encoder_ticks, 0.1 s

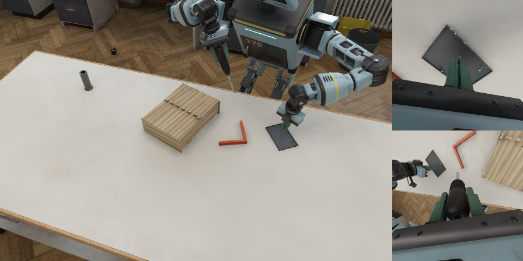R joints 136 21 -69 84 110 -93 46, 515 -18 347, 0 42 -91, 41 -83 -38, 36. L joints 136 62 -116 116 93 -72 42, 457 302 48, -1 -6 -100, 16 98 -6, 3. Torso joints 336. Base. Camera 1454 501 1107, -54 -38 -75, -56 83 -2
3591,2291,1261,3008,3302,989,2570,36,3591,2749,725,3365,3100,1232,2531,3,336,0,0,2048

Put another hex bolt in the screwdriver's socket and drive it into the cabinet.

3591,2292,1261,3009,3303,989,2570,0,3590,2742,742,3352,3164,1276,2650,0,337,0,0,2048
